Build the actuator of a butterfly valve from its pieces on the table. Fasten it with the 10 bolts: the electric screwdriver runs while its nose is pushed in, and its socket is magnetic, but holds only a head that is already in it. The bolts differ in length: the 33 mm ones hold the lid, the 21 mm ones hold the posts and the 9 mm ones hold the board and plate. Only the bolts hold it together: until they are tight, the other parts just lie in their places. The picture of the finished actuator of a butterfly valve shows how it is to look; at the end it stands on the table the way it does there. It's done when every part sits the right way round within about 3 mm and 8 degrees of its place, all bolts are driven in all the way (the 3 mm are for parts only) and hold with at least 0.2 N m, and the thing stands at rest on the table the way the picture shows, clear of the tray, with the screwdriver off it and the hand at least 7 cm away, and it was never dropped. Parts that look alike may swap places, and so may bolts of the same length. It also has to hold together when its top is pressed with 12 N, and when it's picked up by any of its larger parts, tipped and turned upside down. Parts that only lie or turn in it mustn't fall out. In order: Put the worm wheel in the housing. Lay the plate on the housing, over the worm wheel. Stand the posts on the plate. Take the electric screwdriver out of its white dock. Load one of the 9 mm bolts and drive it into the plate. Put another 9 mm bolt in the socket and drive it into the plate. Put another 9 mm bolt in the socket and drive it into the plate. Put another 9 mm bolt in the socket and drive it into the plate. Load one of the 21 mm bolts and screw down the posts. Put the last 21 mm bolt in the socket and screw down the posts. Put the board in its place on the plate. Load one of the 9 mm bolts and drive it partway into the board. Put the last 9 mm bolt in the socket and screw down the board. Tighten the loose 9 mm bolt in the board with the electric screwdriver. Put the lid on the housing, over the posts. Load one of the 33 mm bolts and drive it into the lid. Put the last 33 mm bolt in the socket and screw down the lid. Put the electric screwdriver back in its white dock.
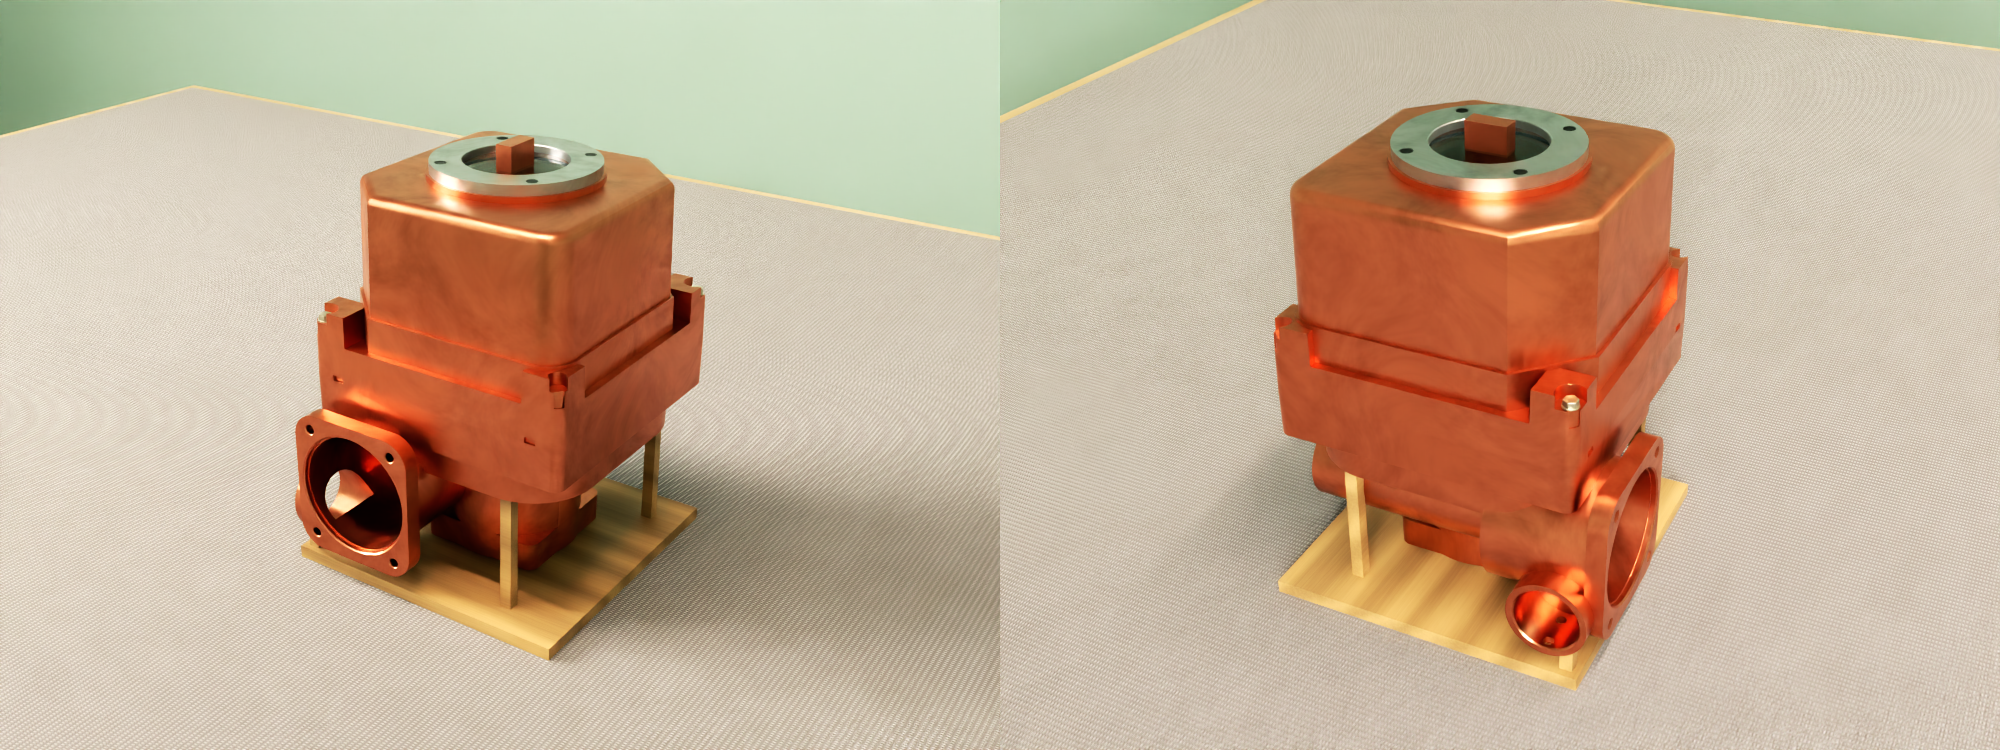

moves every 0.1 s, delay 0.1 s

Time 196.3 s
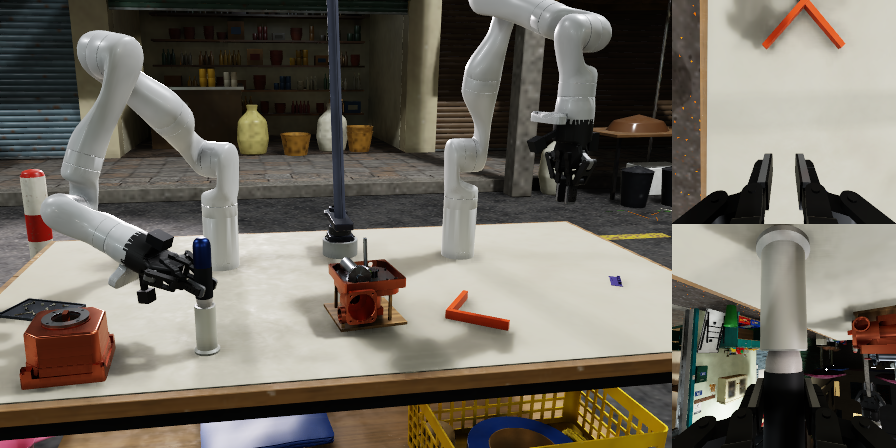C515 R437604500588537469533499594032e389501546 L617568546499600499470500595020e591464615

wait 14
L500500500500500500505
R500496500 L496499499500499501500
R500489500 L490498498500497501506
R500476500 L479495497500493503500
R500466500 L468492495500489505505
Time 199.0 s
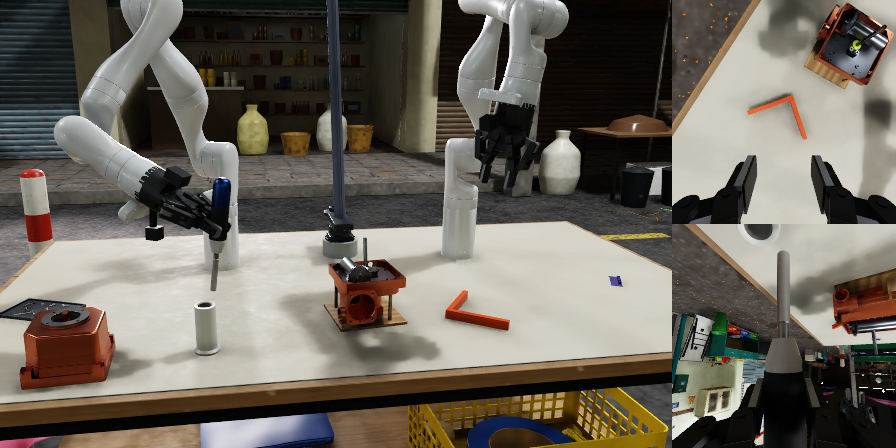C515 R449576507582554480521504598032e412471573 L574558540478597496427486567049e584463618

R544490528502484520500 L447487492504483509500
R542490528503483519500 L448488491504483508500
R538490525503484516500 L448488492504483508500
R534491521503486513500 L448487493504483509505
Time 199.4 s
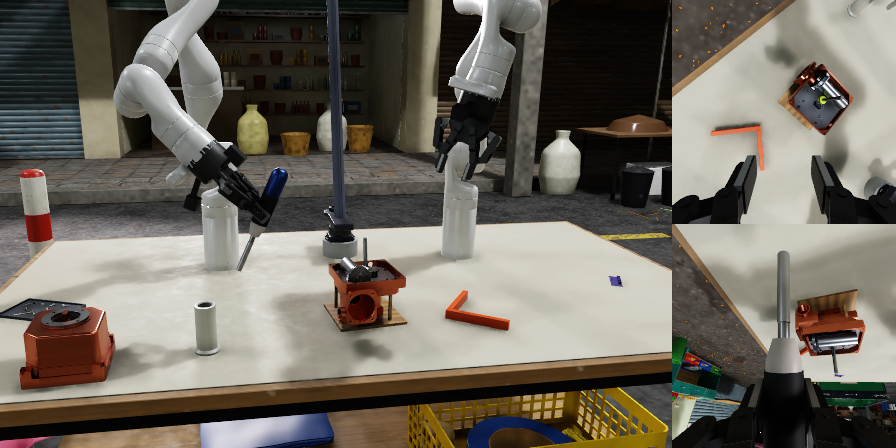C515 R465573518567574498500503600032e423466584 L554554537469595495416475549048e581463617

R525493515503490509500 L449486493505483509500e488501498
R516495509502493506500 L449487493506484509500
R507497504 L449488493506484509497
R504499502 L447487493506484510500
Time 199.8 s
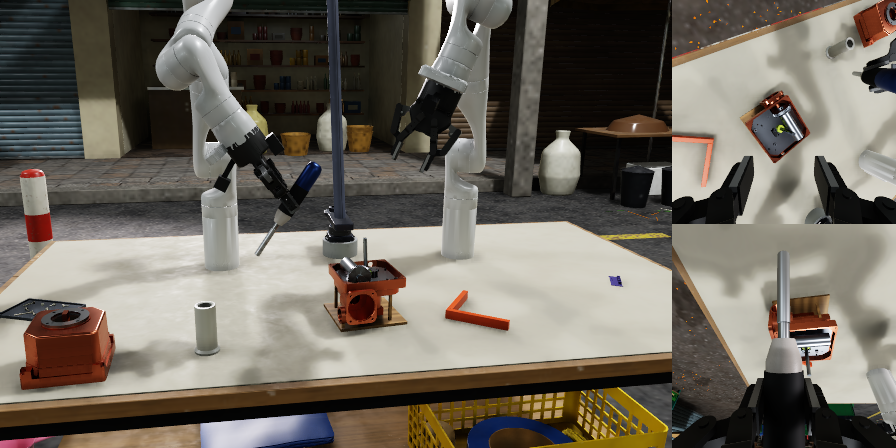C515 R476570524554583510484499599032e429464588 L532548534459591494411461524053e576464615

L445485493506484510500
L447486492507484509500
L450491493507487508500
L457498494506489507500
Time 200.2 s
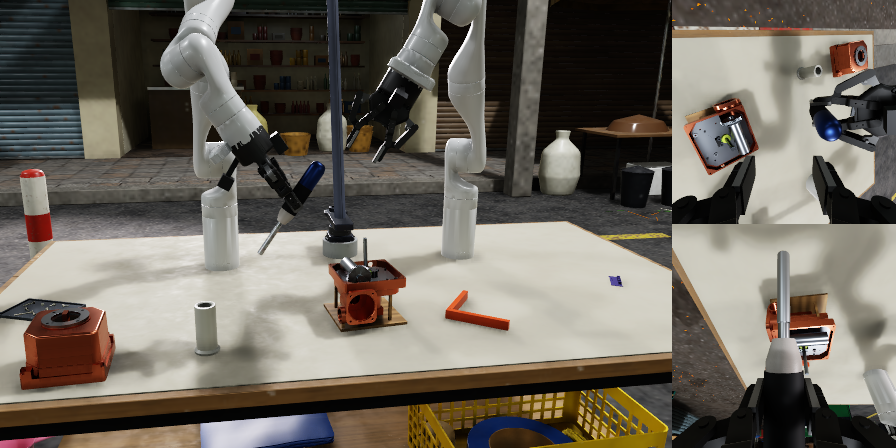C515 R477570525554583511483498599032e430464587 L506542531448585491415447496050e569466611

L470505496503493505500
L483508497501497503500
L494508498
L498504500
